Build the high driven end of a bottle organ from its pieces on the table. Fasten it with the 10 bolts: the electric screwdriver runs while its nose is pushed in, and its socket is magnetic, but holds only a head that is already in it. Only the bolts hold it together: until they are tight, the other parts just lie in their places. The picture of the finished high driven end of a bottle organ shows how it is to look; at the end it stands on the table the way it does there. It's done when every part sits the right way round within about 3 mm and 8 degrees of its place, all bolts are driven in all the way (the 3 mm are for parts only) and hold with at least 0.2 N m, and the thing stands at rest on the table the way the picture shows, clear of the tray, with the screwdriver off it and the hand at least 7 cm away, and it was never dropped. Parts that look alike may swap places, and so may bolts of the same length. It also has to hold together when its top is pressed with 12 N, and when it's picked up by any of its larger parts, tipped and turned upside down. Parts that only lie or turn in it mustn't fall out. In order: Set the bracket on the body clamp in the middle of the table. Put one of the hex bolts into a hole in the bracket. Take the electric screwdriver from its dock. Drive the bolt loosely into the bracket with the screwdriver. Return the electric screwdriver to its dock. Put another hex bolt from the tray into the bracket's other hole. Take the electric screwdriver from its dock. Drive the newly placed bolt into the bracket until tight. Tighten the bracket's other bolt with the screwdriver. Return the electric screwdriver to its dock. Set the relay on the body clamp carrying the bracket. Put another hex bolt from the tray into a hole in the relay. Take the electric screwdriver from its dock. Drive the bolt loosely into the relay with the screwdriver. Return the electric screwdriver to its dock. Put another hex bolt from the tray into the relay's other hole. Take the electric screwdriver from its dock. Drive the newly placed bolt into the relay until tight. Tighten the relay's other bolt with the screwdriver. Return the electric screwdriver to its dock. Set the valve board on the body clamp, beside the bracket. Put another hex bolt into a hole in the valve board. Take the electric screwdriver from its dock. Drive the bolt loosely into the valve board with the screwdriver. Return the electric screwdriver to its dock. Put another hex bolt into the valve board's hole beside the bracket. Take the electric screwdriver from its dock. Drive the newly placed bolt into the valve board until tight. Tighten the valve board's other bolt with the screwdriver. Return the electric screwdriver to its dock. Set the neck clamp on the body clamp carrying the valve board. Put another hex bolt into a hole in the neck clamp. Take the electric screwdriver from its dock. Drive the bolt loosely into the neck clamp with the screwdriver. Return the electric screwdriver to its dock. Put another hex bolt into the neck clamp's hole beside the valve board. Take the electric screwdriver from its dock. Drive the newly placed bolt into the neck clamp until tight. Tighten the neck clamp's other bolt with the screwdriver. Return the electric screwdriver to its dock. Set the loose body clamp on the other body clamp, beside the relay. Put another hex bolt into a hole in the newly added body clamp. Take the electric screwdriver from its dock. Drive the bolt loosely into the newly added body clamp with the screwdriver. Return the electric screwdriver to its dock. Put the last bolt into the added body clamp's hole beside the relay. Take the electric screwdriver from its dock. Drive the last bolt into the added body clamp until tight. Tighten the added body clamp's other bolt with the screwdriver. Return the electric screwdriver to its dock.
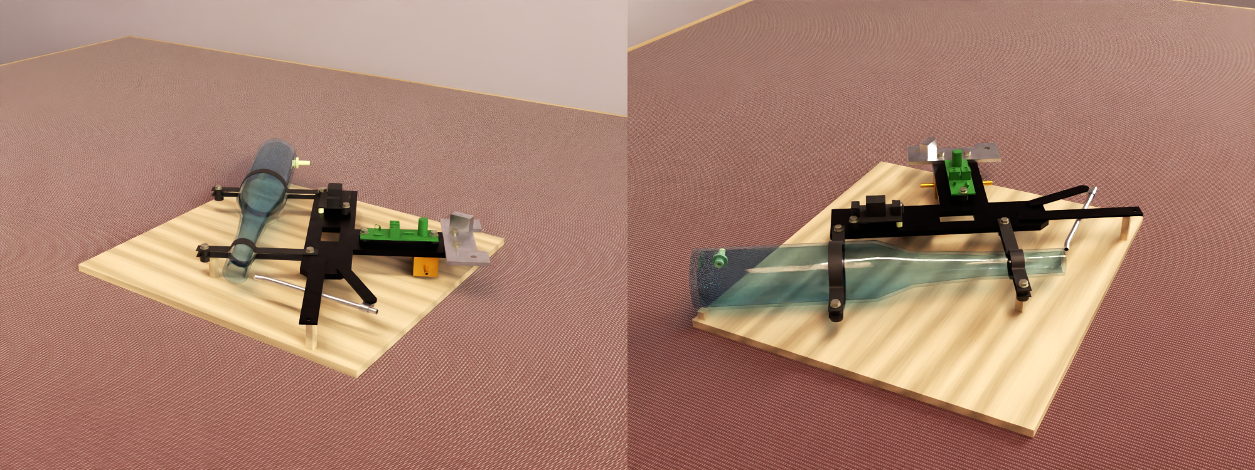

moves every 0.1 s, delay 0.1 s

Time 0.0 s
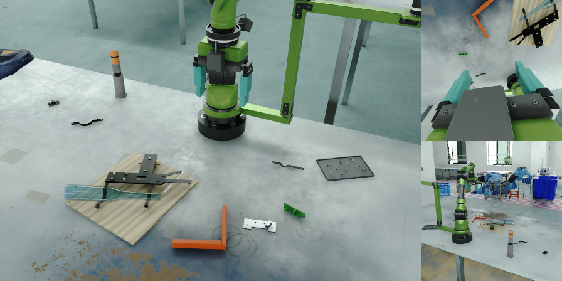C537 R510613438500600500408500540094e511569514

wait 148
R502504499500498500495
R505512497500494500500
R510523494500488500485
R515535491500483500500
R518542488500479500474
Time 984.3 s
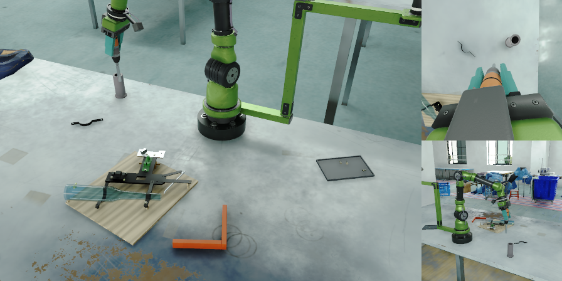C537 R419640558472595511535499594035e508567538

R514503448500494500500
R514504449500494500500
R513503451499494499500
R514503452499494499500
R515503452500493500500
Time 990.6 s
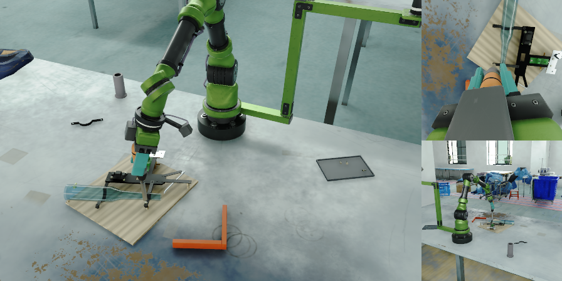C537 R458659430470595494479499598035e502575501

hold
R500500500
hold
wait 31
R500501500
R500502500
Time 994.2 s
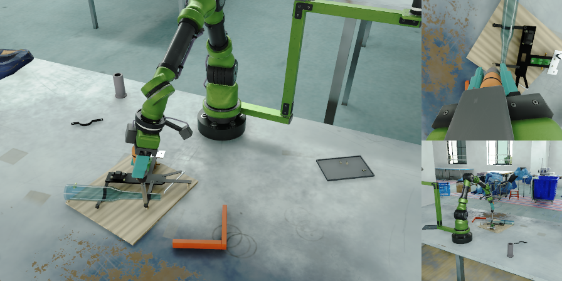C537 R458661430470595494479500598035e502575500

R501502500
R500501500
hold
R500500500
hold
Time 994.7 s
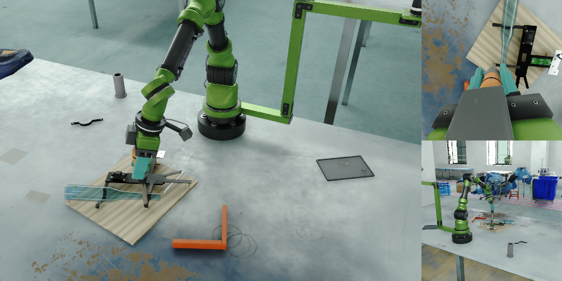C537 R458662430470595494479499598035e502575500

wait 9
R500501500
R500503500
R500504500
R500506500
R500506500
hold
hold
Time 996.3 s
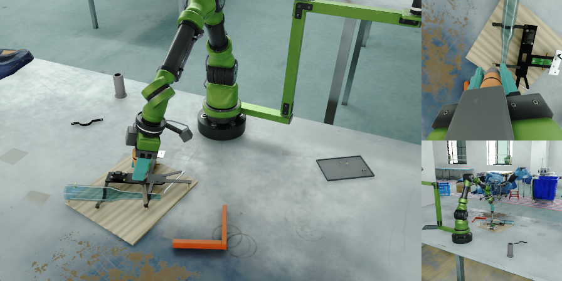C537 R458662430470595494479499598035e502575499

hold
R500505500
hold
hold
hold
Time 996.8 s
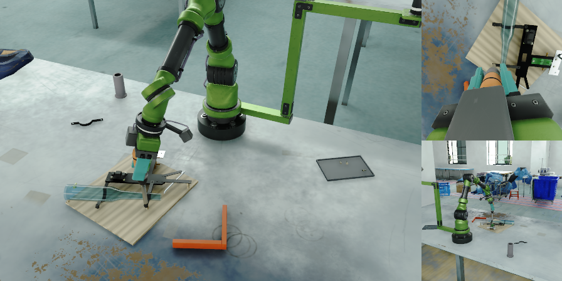C537 R458662430470595494479499598035e502575499

hold
hold
hold
R500505500
hold
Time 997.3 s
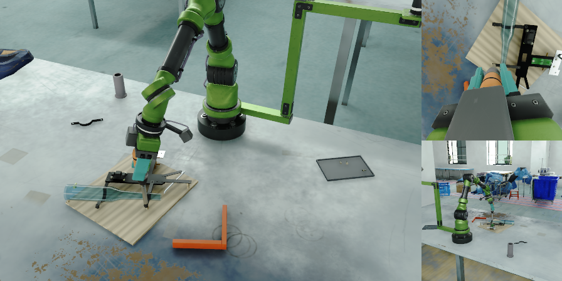C537 R458663430470595494479499598035e502575499

hold
hold
hold
hold
R500505500
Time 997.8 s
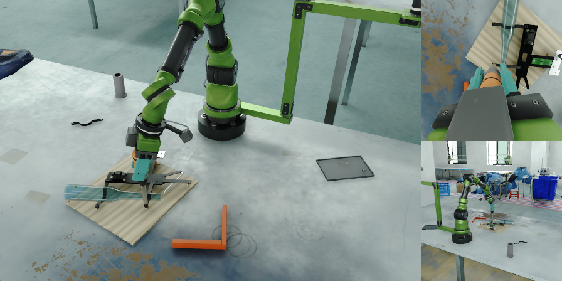C537 R458663430470595494479499598035e502575499

R500503500
R500500500
R500499500
hold
hold
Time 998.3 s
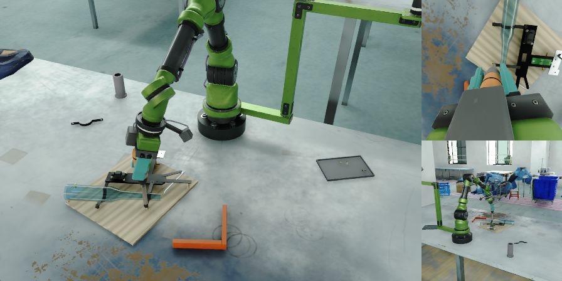C537 R458662430470595494479499598035e502575500

hold
hold
Re508501496
hold
hold
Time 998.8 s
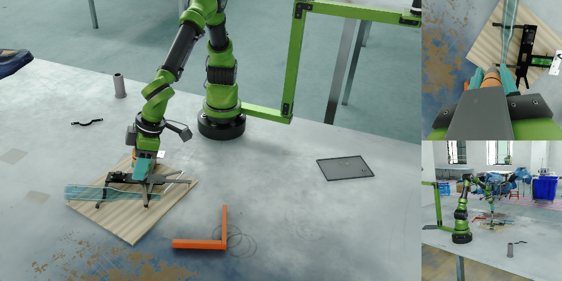C537 R458662430470595494479499598035e503575499

R500501500
R500500500
R500499500
R500497500
hold
R500496500
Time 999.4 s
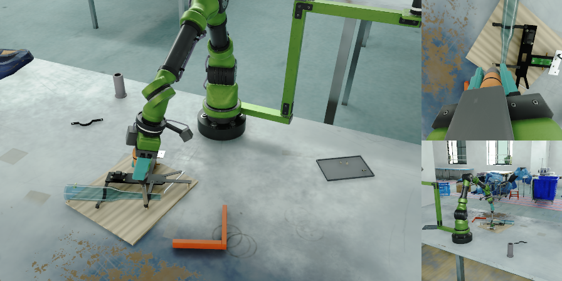C537 R458662430470595494479499598035e504575499

hold
hold
hold
hold
hold
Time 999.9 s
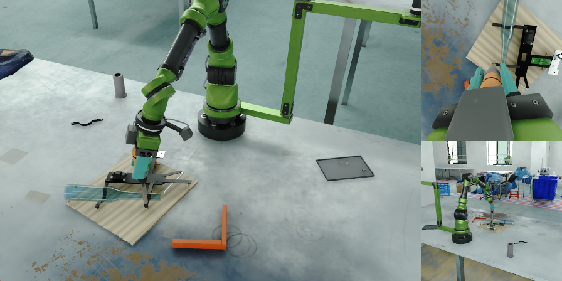C537 R458661430470595494479500598035e504575499

hold
hold
hold
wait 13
R500497500
R500489500
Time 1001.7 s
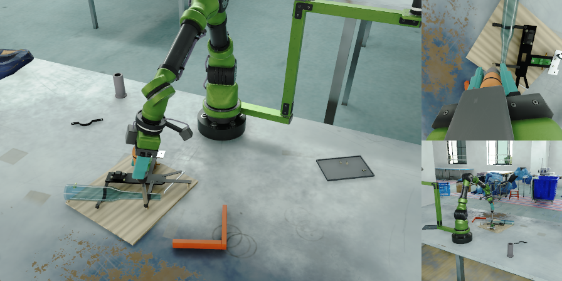C537 R458661430470595494479499598035e504575499

R500482502
R497480513500502500500
R493482526500504500500
R488485539500505500500
R486488546500506500500
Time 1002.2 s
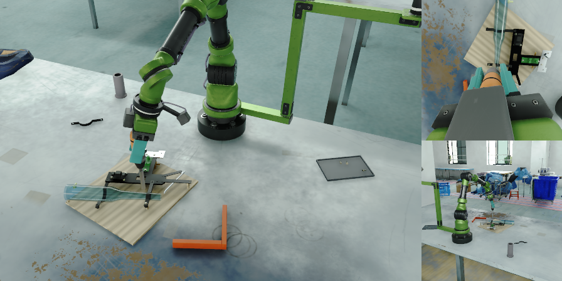C537 R456653438470595495483500598035e505572506

R485490550500506499500
R485490553501506499500
R486490552501507499500
R485491550500507500500
R483493550500506500500
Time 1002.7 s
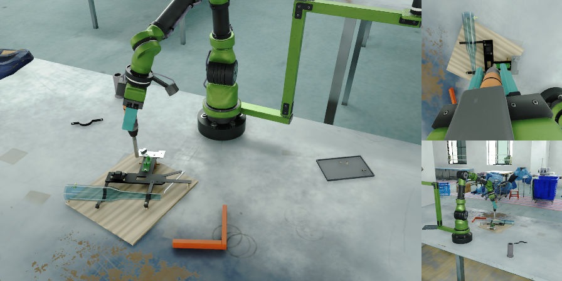C537 R448647465470596498494500600035e507567524

R483495550501506500500
R485495550501507499500
R487495551500507500500
R487494552500507500500
R486494553500507500500
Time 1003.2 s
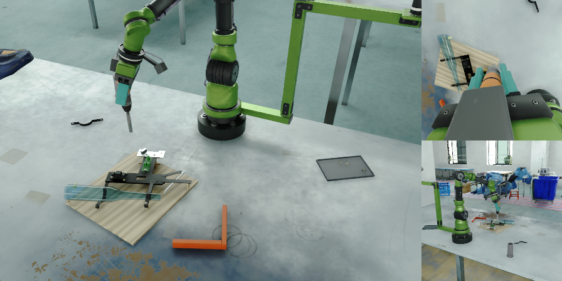C537 R439645492471596502506500600035e511567539

R486494552501506500500
R487495551501506500500
R486495552500507500500
R484495553500507500500
R483494552501507500500
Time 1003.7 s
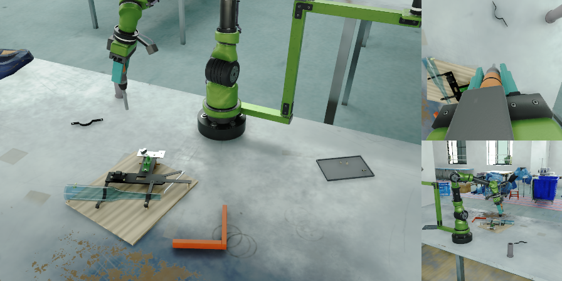C537 R431642520471596505518500598035e516568548

R483494550501506500500
R484496549500506501500e495499498
R485498548500507501500
R486499549501507500500
R486498551501507500500
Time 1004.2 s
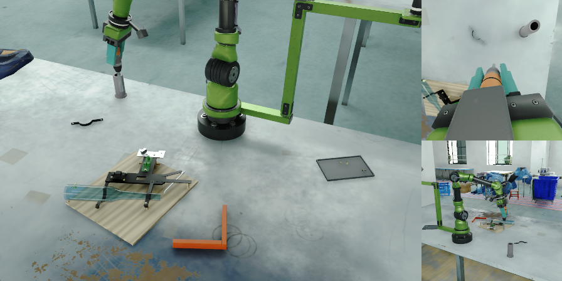C537 R422641546472596508530500595035e514568547

R487498552500506500500
R488497552500506501500
R487498551501506502500
R487501548502506501500
R488503542501505500500
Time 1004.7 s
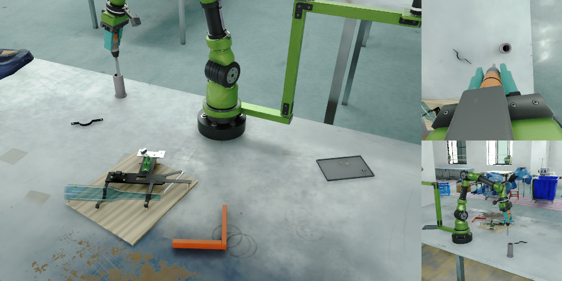C537 R415640571472595511540501592035e498568529

R490503534500504500500
R492502524500503501500
R495502515500502501500
R498501507
hold
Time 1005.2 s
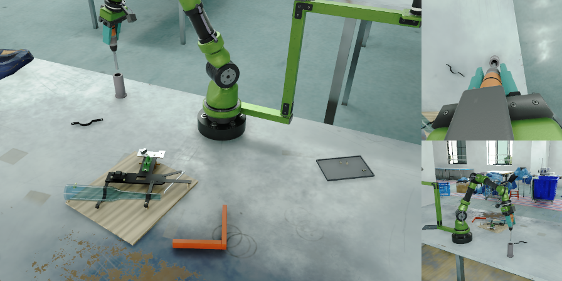C537 R410642588473595514546501589035e482573527

hold
R500499500
R500499500
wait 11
R500502500
R499508501
R499517501
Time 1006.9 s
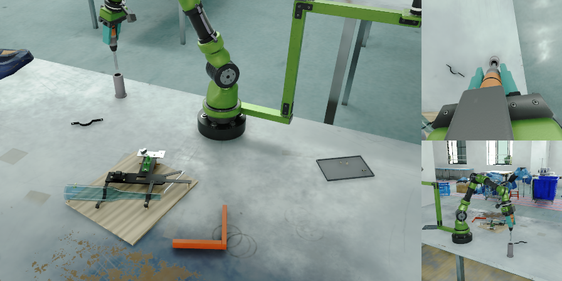C537 R410642588472595514546501589035e481573527

R499525501
R500530500
R500531500
R499530501
R499526500
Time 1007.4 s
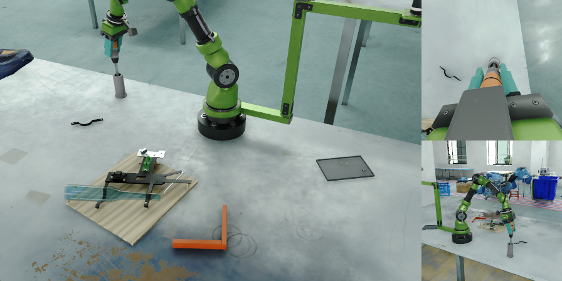C537 R409654588472595514546501589035e476576527

R500522499
R500517499
R501513500
R501511500
R500509500500500500521
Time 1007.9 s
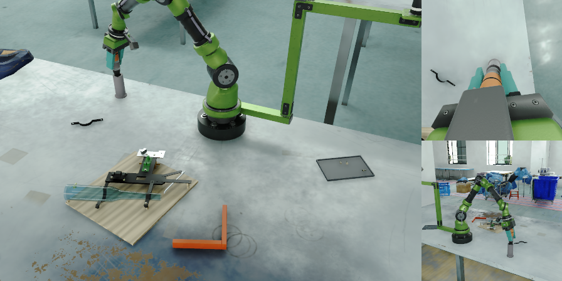C537 R409667588472595514546501589035e471578528

R499504500
R499501501501500500500
hold
hold
hold
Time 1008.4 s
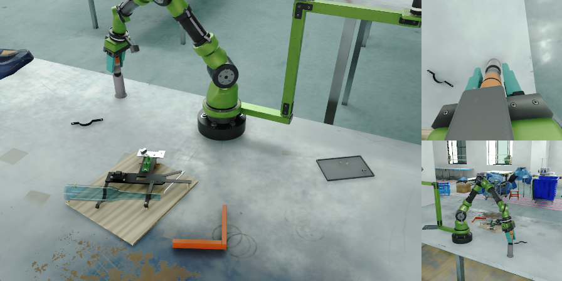C537 R409669588473595514546500589050e470579528

hold
hold
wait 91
R501497499
R503487497
R506477496500500500506
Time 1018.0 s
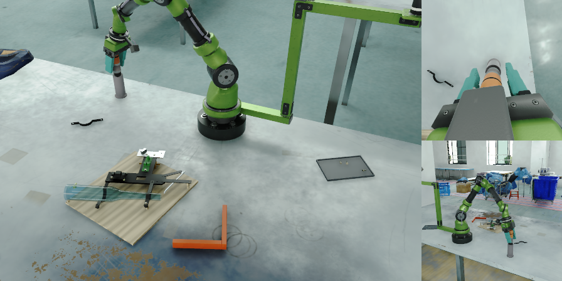C537 R410668588473595514547500589056e471579528

R508469496
R508465496e522489494
R507463495
R506461496500500500487
R504456499
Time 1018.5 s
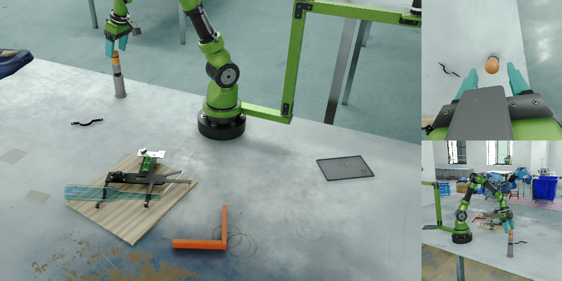C537 R414650586473595514546500589062e482573526

R500459493500500499484
R491474477500499499500
R484490461500497499500
R480499454500497499500
R480501453499497499500
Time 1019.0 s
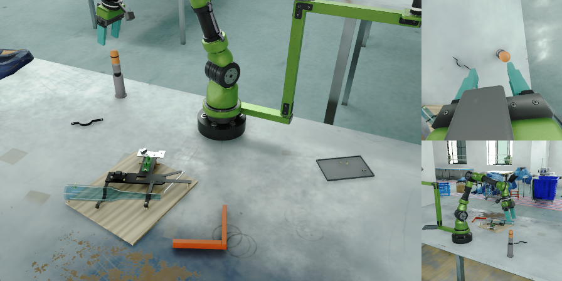C537 R410636574473595514544499590062e490570525

R482502452499496499500e498503483
R486502451500496499494
R491503450500496499500
R494503449500496500500
R495504448500497500500
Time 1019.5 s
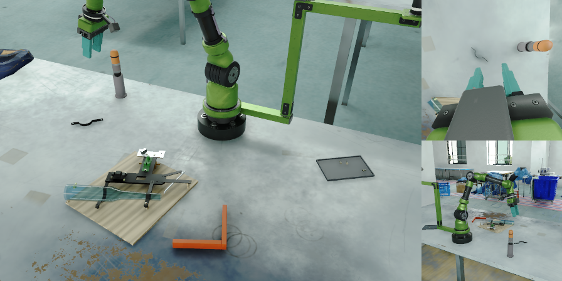C537 R403637548474596512538498592041e491572517

R495504448500497499497
R496503449499496499500
R498502449499496499500
R501501449500497499500e504505482
R504502449500497499497
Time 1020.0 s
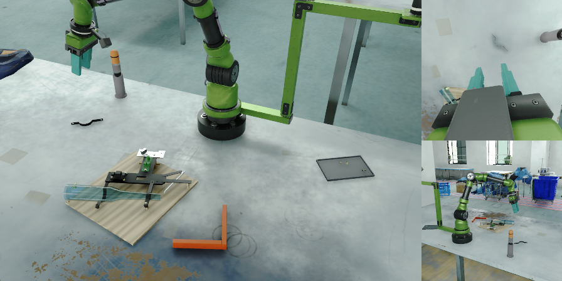C537 R402639520475596511532498595038e493573509

R508503451499496499500
R511504452499496499500
R514506451500497499500
R516507449500497499496
R518506450500496499500
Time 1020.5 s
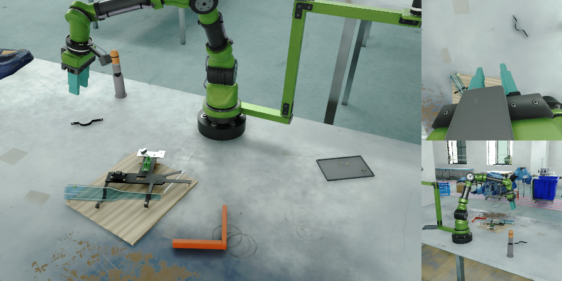C537 R408641494476597509527497596031e498575502

R521504452500496500500e514505486
R523504452500497499500
R525505453499497499497
R526506455499496499500
R528507457500496499500
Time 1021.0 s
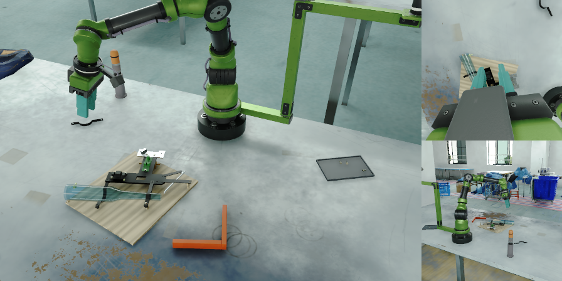C537 R419643470476597508521497598028e505578494

R531508459500497499500
R533509461500497499497
R535508462499496499500
R537507463499496499500e519506492
R539505464500497500500
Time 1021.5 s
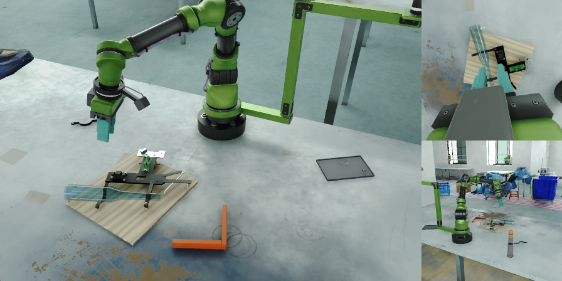C537 R438648447477597506514497599025e513580490

R541504467500497500497
R541506471500497499500
R542506474500497499500
R543507477500496499500
R544508478500496499497
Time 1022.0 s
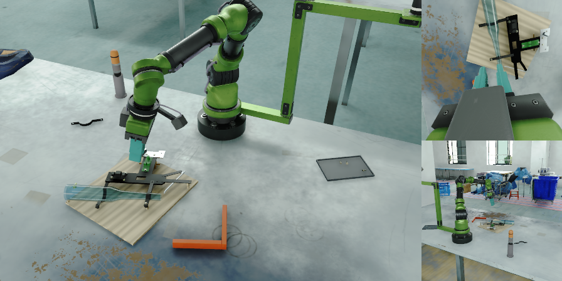C537 R459650432478597505509497600022e523583487

R545508479500497499507
R546508480499497499500
R549508483499497499500e515501504
R551508486500497499497e508497507
R550508488500497499500e502495508
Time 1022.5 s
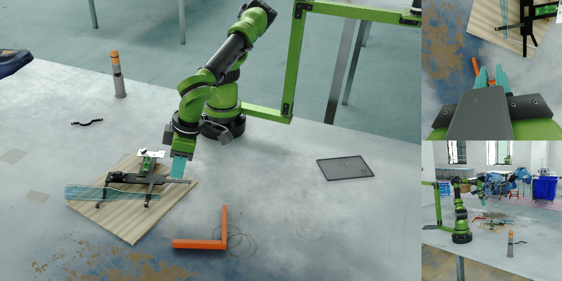C537 R486655422479598503502497600019e532585488

R548508489500496499496e499495506
R548507491500496500506e498496505
R549506493500497500500e498496504
R550507497499497499500e498497504
R551508500500497499500e499498503
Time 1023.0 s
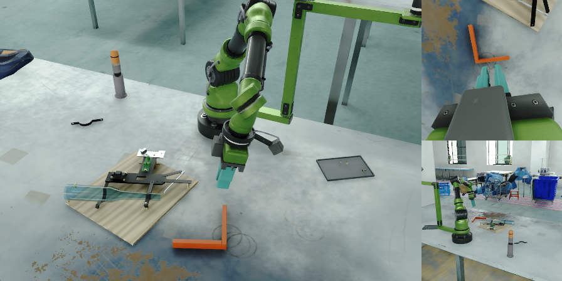C537 R513659417479598502496497600015e532583491

R552509502500497499500e502500501
R551509503500497499503e504501500
R550510507500497499500e505501500
R549510510500497499500e504501500
R550510512500496499495e503502499
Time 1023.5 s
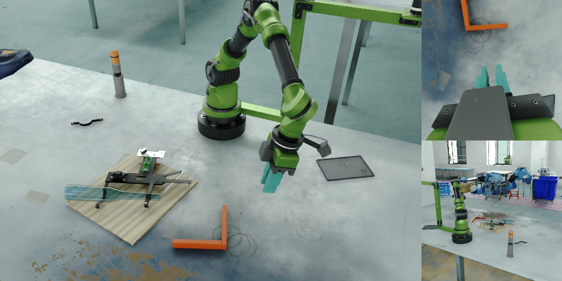C537 R540664420480598501490497599017e534583492

R550510513500496499500e505503498
R549510516499497499500e507504499
R547511519500497499505e507504498
R546512522500497500500e506505496
R545512523500497500500e507506496
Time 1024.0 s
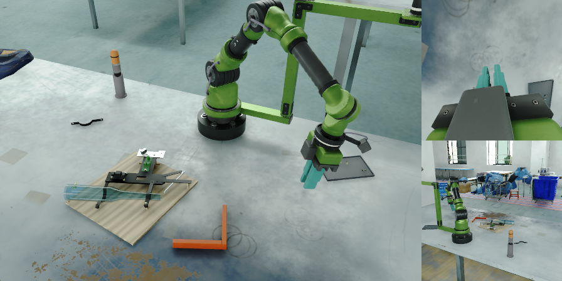C537 R564669428481598499484498599013e537584491

R543511525500497499500e507506496
R542510527500497499500e507506496
R542511530500497499500e508508495
R542512532500497499500e509510494
R540512534500497500500e509511493
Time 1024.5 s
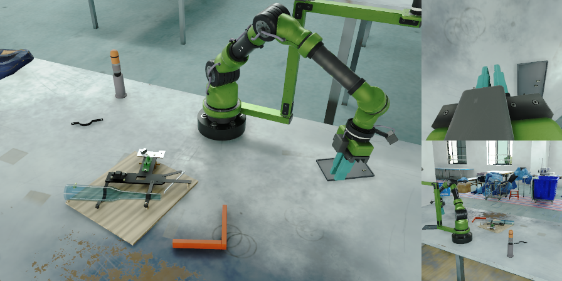C537 R587675443481598498479498598013e541588489

R538511534499497500500e510513492
R536511534499497499500e512513494
R533512534500497499500e513515493
R531515535500497499500e514519491
R527517533500497500500e514521491
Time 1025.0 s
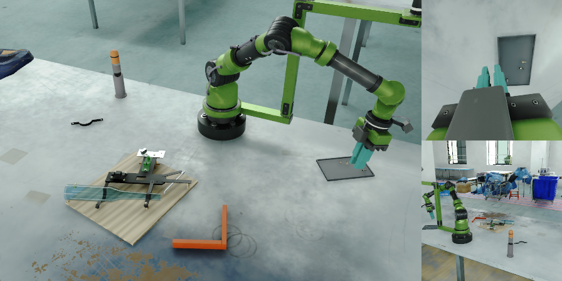C537 R608682463482598496473499596013e548595485

R521517526e513520492
R513516516500499499500
R507515508e504513493
R503512503
hold
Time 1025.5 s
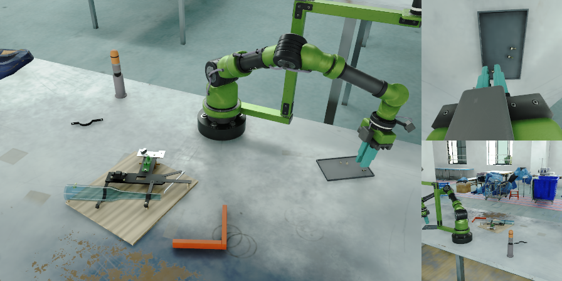C537 R616690473483598495470500595013e553605481

R500502500
hold
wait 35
R500501500
R500505499
R500510499500499500500
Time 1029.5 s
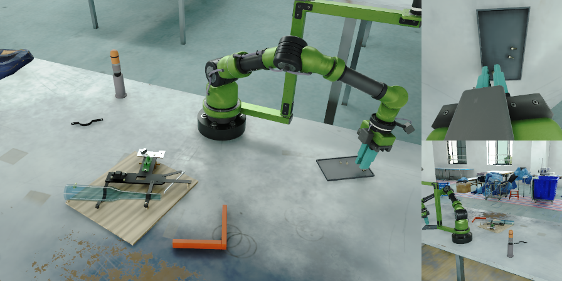C537 R616692473483598495470500595013e554606481

R501511499
R501509500
R501505500
R500502500
hold
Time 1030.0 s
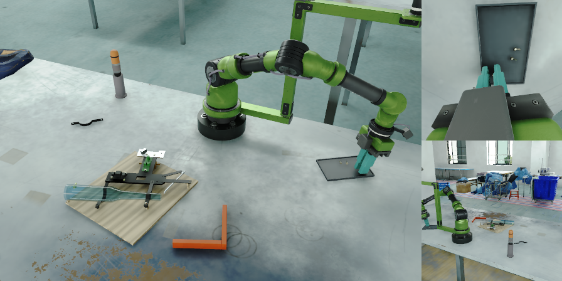C537 R616696473483598495469500595013e555608480

hold
Re504495507
hold
hold
hold
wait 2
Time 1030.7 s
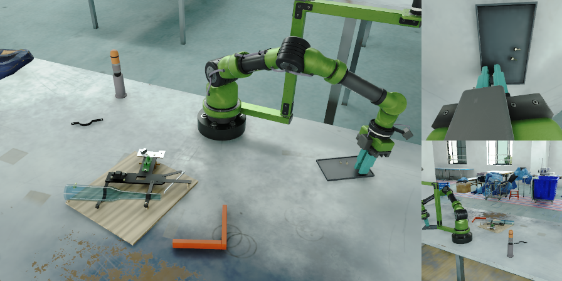C537 R616696473483598495470500595013e556607481

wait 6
R500501500500499500500
R500503500500496500500
R500504500500495500500
R500504500
R500503500
hold
